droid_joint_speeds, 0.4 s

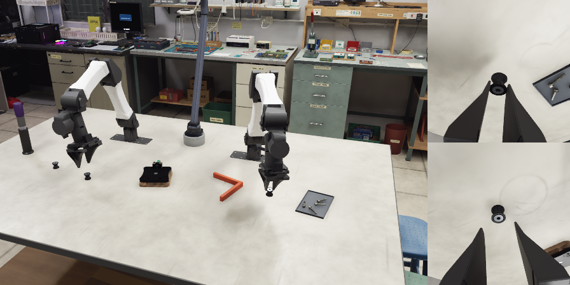R joints 2 24 87 65 74 -72, 445 -283 65, 7 27 -96, -97 26 1, 44. L joints -22 26 81 64 91 6, 416 441 80, 14 7 -99, -48 88 0, 24. Camera 1578 656 777, -86 -30 -41, -33 94 -1

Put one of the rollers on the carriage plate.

[0.00, 0.00, 0.01, -0.04, -0.01, 0.00, 0.41, 0.48, 0.03, -0.10, 0.06, -0.13, -0.53, 0.74]
